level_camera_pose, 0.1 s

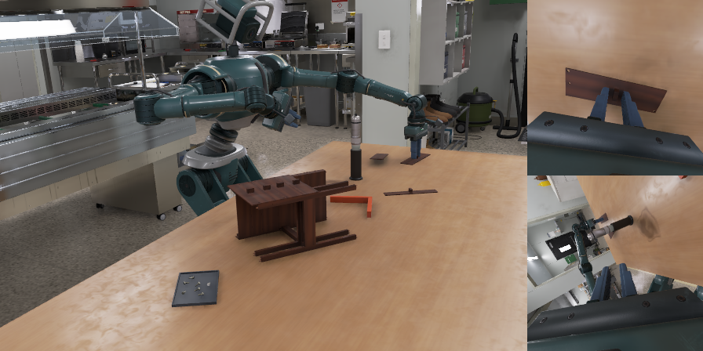R 81 333 1656, 56 46 69, -38 88 -28, 17. L 577 577 2058, 1 100 1, -63 1 -77, 24. Base. Camera 595, -2 29 96, 100 5 0
R520583664556546569462588472017 L644644765501600501437501423024 B500500500

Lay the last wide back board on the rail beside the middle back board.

L644644764501600501436501423000
